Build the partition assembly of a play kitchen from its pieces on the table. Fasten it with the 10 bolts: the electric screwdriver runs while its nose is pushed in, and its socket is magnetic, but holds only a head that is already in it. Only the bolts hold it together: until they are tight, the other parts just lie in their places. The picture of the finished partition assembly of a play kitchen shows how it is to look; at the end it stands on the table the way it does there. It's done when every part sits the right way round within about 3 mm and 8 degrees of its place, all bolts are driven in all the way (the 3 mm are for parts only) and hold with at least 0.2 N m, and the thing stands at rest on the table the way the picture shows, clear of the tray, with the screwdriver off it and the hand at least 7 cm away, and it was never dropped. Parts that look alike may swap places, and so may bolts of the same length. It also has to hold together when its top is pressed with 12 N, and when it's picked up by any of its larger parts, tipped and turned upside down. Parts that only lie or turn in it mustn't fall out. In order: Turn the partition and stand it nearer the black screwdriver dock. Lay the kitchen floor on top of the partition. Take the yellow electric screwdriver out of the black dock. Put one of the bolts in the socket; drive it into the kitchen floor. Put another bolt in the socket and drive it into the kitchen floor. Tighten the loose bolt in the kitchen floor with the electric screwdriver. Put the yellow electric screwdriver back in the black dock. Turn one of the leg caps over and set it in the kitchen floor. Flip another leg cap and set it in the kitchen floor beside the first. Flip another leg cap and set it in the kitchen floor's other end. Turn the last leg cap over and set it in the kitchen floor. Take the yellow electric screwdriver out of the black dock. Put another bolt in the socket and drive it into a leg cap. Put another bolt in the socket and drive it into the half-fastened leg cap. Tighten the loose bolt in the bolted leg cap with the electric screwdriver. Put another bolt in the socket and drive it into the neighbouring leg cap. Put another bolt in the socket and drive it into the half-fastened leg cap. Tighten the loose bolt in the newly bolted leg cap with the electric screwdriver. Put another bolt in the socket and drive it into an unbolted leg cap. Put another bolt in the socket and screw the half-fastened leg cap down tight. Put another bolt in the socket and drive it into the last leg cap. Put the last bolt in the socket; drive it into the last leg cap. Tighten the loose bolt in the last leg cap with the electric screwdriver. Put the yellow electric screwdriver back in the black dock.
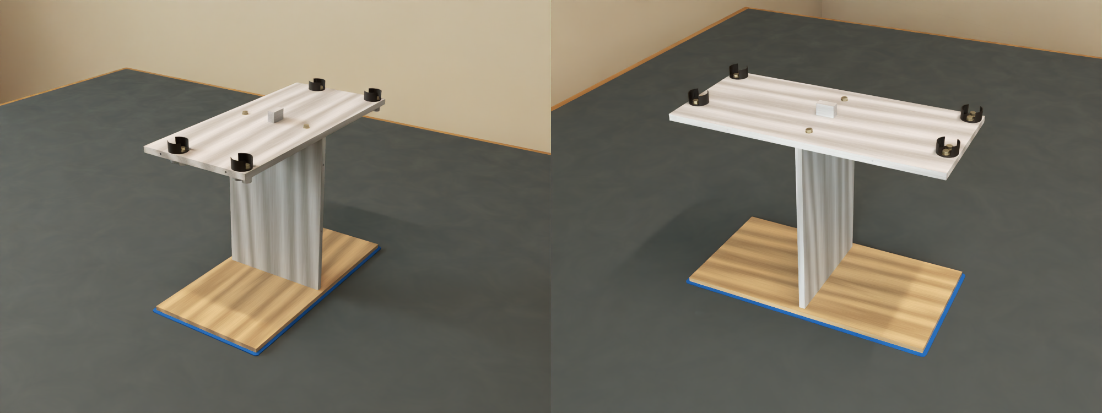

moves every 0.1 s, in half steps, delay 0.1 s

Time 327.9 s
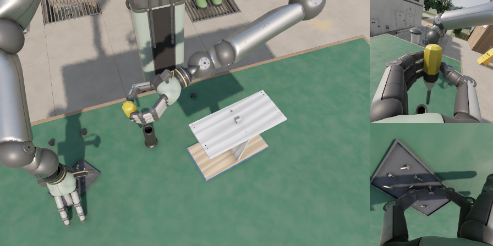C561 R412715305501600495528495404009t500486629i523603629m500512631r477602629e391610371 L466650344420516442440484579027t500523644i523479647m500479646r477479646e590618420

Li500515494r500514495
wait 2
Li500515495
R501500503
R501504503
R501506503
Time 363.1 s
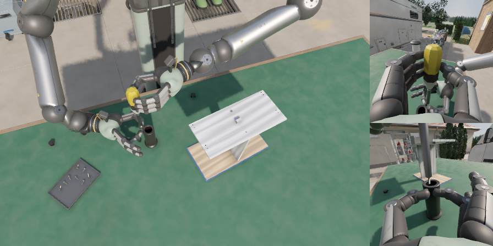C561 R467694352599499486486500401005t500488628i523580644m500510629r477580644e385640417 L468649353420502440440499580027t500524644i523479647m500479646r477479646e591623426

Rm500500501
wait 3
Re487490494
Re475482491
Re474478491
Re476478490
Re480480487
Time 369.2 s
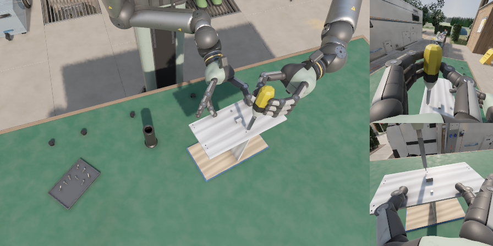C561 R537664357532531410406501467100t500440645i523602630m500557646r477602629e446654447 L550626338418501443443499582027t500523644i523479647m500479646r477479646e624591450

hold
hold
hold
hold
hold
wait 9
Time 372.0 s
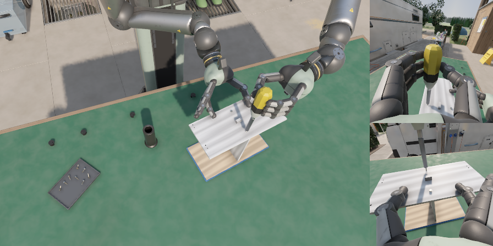C561 R537665357532531410406501467100t500440645i523602630m500557646r477603629e445655446 L549628338417501443443499582027t500524644i523479647m500479646r477479646e624592450

hold
hold
hold
Li500514496
hold
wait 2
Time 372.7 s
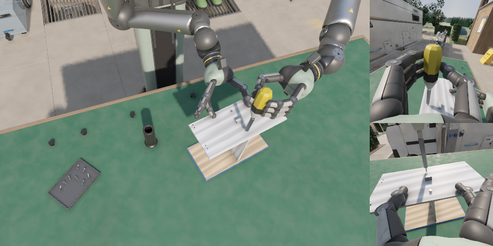C561 R537665357532531410406501467100t500440645i523602630m500557646r477603629e445655446 L549628338418501443443499582027t500523644i523479647m500479646r477479646e624592450

Li500515495
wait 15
L497496501
L497492503
hold
hold
L497496501
L497500501
L497502501
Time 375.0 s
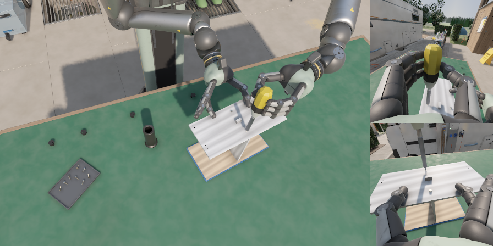C561 R537665357532531410406501467100t500440645i523602630m500557646r477603629e445655446 L549627338418501443443499582027t500523644i523479647m500479646r477479646e624592450

L497502503
hold
hold
hold
hold
hold
hold
hold
hold
hold
hold
L497500501
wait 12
L497498501
L497492501
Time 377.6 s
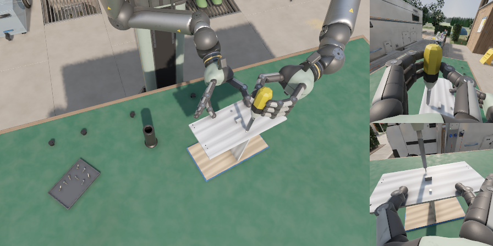C561 R537665357532531410406501467100t500440645i523602630m500557646r477603629e445655446 L549628338418501443443499582027t500523644i523479647m500479646r477479646e624592450

L497490501
hold
L497496501
R497498503 L497500503
hold
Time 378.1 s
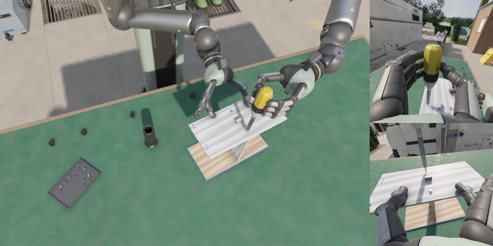C561 R537665357532531410406501467100t500440645i523602630m500557646r477603629e445655446 L549627338418501443443499582027t500523644i523479647m500479646r477479646e624592450

L496502500
L497502501
hold
hold
hold
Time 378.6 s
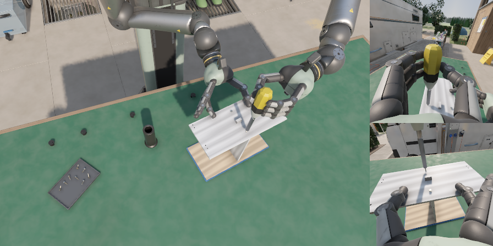C561 R537665357532531410406501467100t500440645i523602630m500557646r477603629e445655446 L549628338418501443443499582027t500523644i523479647m500479646r477479646e624593450

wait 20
L497496501
L497492501
hold
hold
L495496502
L495498502
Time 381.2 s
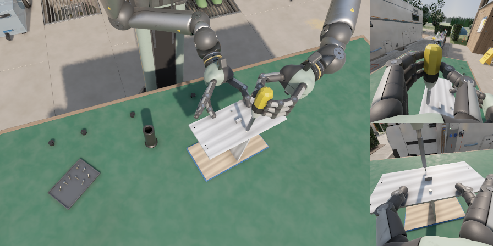C561 R537665357532531410406501467100t500440645i523602630m500557646r477603629e445655446 L549627338418501443443499582027t500523644i523479647m500479646r477479646e624592450

L497500503
L497502501
hold
hold
hold
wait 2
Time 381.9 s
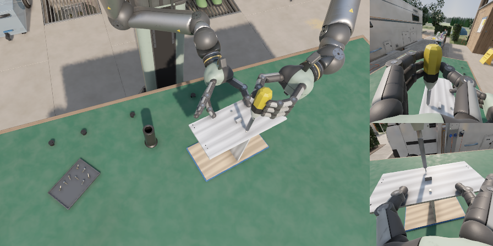C561 R537665357532531410406501467100t500440645i523602630m500557646r477603629e445655446 L549628338418501443443499582027t500523644i523479647m500479646r477479646e624593450

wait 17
L497494501
L497490501
hold
L497494501
L497498503
L497500503
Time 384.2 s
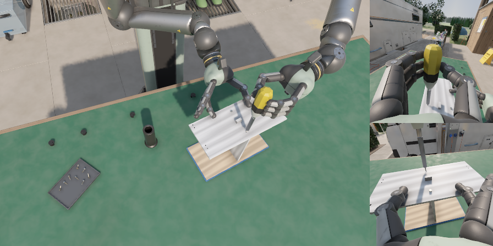C561 R537665357532531410406501467100t500440645i523602629m500557646r477603629e445655446 L549627338418501443443499582027t500523644i523479647m500479646r477479646e624592450

L497500501
L497502501
hold
hold
hold
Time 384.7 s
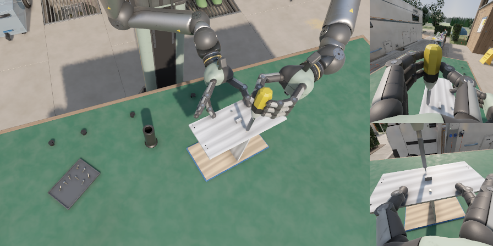C561 R537665357532531410406501467100t500440645i523602629m500557646r477603629e445655446 L549628338418501443443499582027t500523644i523479647m500479646r477479646e624593450

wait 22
L497496501
L495492502
hold
hold
L497496501
L497498501
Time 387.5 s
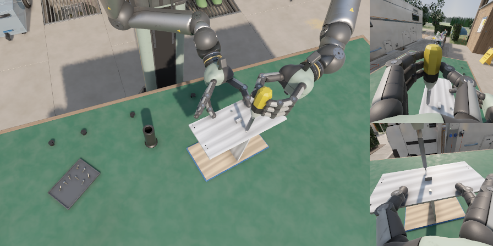C561 R537665357532531410406501467100t500440645i523602629m500557646r477603629e445655446 L549627338418501443443499582027t500523644i523479647m500479646r477479646e624593450

L497502501
L497502501
hold
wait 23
L498500504
L498502504
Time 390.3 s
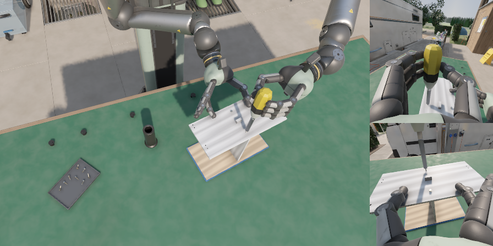C561 R537665357532531410406501467100t500440645i523602630m500557646r477603629e445655446 L549628338418501443443499582027t500523644i523479647m500479646r477479646e624593450

L498504504
L497502501
L497502501
L497502501
hold
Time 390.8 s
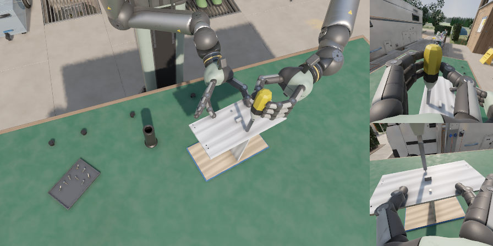C561 R537665357532531410406501467100t500440645i523602630m500557646r477603629e445655446 L549629338417501444444499583027t500523644i523479647m500479646r477479646e624594450

hold
hold
hold
hold
hold
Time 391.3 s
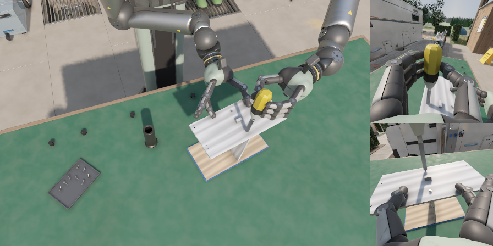C561 R537665357532531410406501467100t500440645i523602630m500557646r477603629e445655446 L549629338417501444444499583027t500523644i523479647m500479646r477479646e624594450

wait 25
L497496501
L497492501e501490494
hold
hold
L497498503
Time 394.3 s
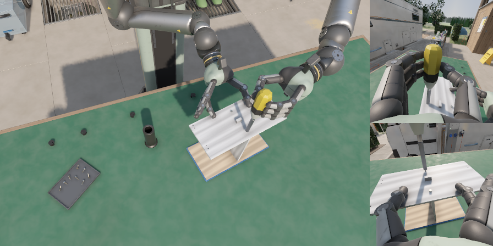C561 R537665357532531410406501467100t500440645i523602630m500557646r477603629e445655446 L549629338418501443443499582027t500523644i523479647m500479646r477479646e624592449

L497500503
L497502501
hold
L497502501
hold
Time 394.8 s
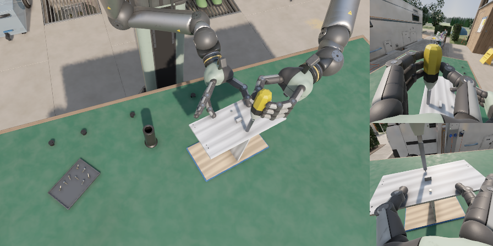C561 R537665357532531410406501467100t500440645i523602630m500557646r477603629e445655446 L549629338417501443443499582027t500523644i523479647m500479646r477479646e624593449

hold
hold
hold
hold
hold
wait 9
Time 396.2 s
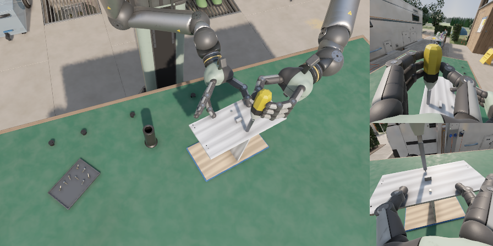C561 R537665357532531410406501467100t500440645i523602630m500557646r477603629e445655446 L549629338417501443443499582027t500523644i523479647m500479646r477479646e624593449

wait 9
Lr500513496
hold
hold
hold
hold
hold
L497498503
L497494503
L497492501t500477491
L497492501i500516494
L497494503
L497498503
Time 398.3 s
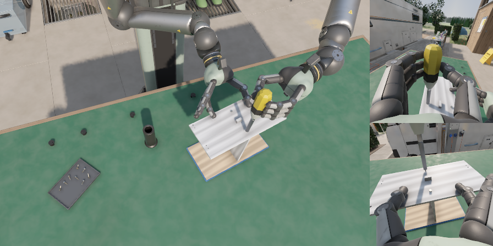C561 R537665357532531410406501467100t500440645i523602629m500557646r477603629e445655446 L549629338418501443443499582027t500524644i523480647m500479646r477479646e624592450

L497500503
L496502500
Li500515495
hold
hold
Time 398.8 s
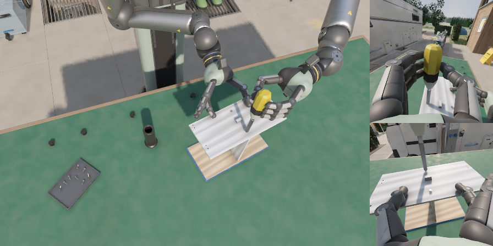C561 R537665357532531410406501467100t500440645i523602629m500557646r477603629e445655446 L549630338417501444444499583027t500524644i523480647m500479646r477479646e624593449

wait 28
R497500501
R499502502 L497500501
R499504502 L497504501
R497504501 L497510503
L497510503
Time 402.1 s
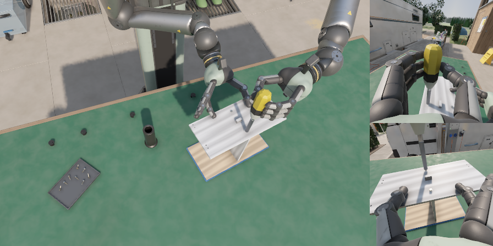C561 R537665357532531410406501467100t500440645i523602630m500558646r477603629e445655446 L549630338418501443443499582027t500524644i523479647m500479646r477479646e624593449

R497502501 L497508501
hold
hold
hold
hold
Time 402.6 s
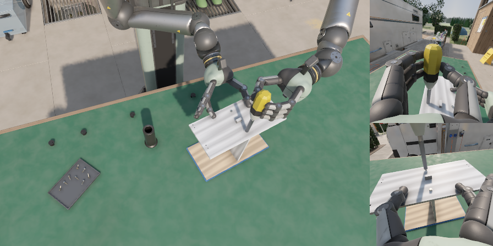C561 R537665357532531410406501467100t500440645i523602630m500558646r477603629e445655446 L549630338418501443443499582027t500524644i523479647m500479646r477479646e623594449

Rm500501501
hold
Rt500501499
hold
Rt500501500m500501500
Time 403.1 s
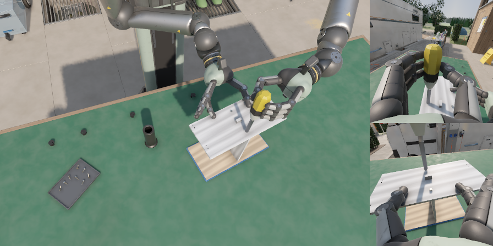C561 R537665357532531410406501467100t500440645i523602630m500558647r477603629e445655446 L549630338418501443443499582027t500524644i523479647m500479646r477479646e623594449

Rt500504501i500499501m500495501r500498502
Rt500507502i500496504m500489501r500494505
Rt500507501i500492506
Ri500492506r500494505
Rt500502500i500494505m500497500r500494505
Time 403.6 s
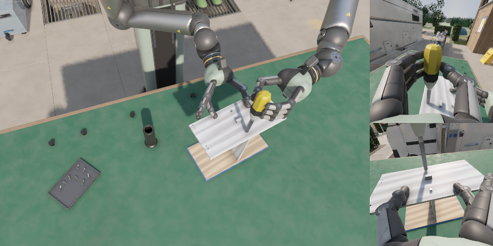C561 R537665357532531410406501467089t500445646i523597634m500551648r477598633e445655446 L549631338418501443443499582027t500524644i523479647m500479646r477479646e623594449

Rt500499500i500493504m500501499r500494505
Rt500498500i500495503m500503499r500495504
Rt500498500i500500499r500500499
Rt500498500i500503498m500504500r500504497
Rt500498500i500505497m500504500r500505496
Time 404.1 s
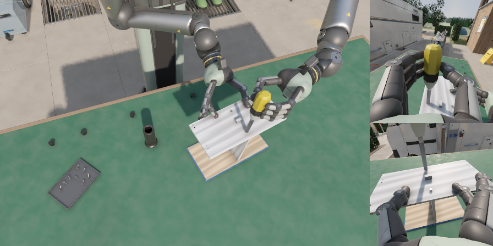C561 R537665357532531410406501467089t500444646i523590639m500551647r477592638e445655446 L549631338418501443443499582027t500524644i523479647m500479646r477479646e623594449

Ri500505497m500505500r500503498
Rt500497499i500505497r500503497
Ri500504497
Rr500505496
Ri500503497
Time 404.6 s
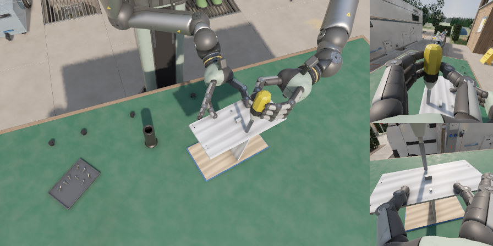C561 R537665357532531410406501467093t500443645i523598633m500554647r477596635e445655446 L549631338418501443443499582027t500524644i523479647m500479646r477479646e623594449

hold
Rr500503497
hold
L497506503
L497510501
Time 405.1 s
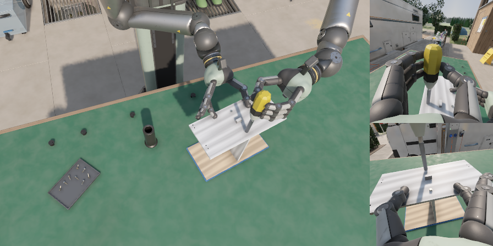C561 R537665357532531410406501467094t500442645i523597634m500554647r477599633e445655446 L549631338418501443443499582027t500524644i523479647m500479646r477479646e623594449

L497510501
Ri500505496r500504496
hold
L497508501
hold
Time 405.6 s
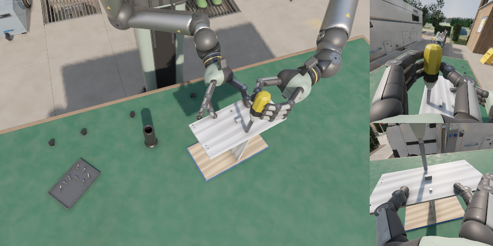C561 R537665357532531410406501467095t500442645i523599632m500555647r477597634e445655446 L549631338417500444444499583027t500524644i523479647m500479646r477479646e623594449

hold
hold
hold
hold
L497508503
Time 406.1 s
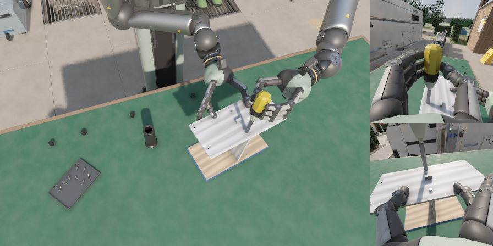C561 R537665357532531410406501467095t500442645i523601630m500555647r477597634e445655446 L549631338417500444444499583027t500524644i523479647m500479646r477479646e623594449

hold
hold
hold
L497508501
hold
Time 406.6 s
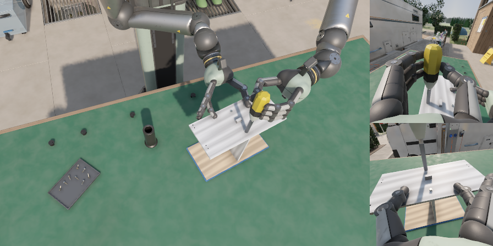C561 R537665357532531410406501467095t500442645i523601630m500555647r477597634e445655446 L549632338417500443443499583027t500524644i523479647m500479646r477479646e623594449

hold
hold
hold
Rm500502499 Lt500474489i500514495
Li500513496m500511497
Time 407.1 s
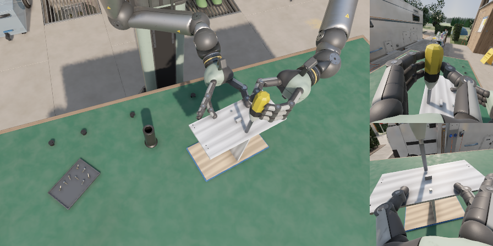C561 R537665357532531410406501467095t500442645i523601630m500555647r477597634e445655446 L549632338418500443443499582027t500525645i523481646m500480646r477480646e623594449

Lm500512496
Lt500475490i500514495
hold
hold
hold
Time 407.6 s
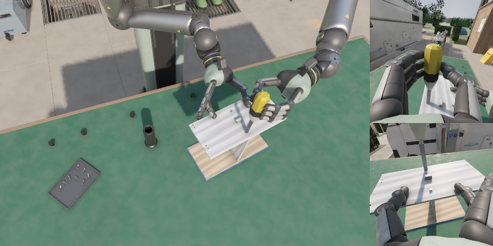C561 R537665357532531410406501467096t500442645i523601630m500556647r477597634e445655446 L549632338418500443443499582027t500524645i523480647m500480646r477479646e623594449

hold
hold
hold
hold
hold
